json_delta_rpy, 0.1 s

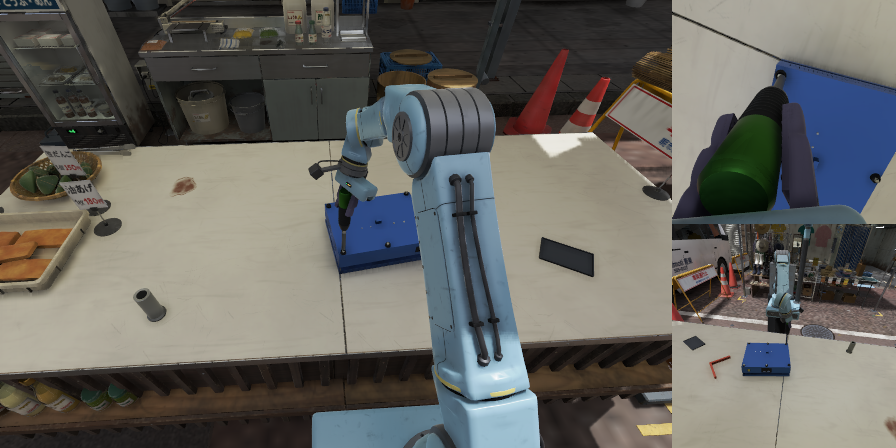R 607 135 259, -20 28 -94, 83 56 -1, 30. Base. Camera 21 180 794, 69 -4 -72, -6 -100 0

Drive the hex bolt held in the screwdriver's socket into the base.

{"arm": {"grip": 0.00}}
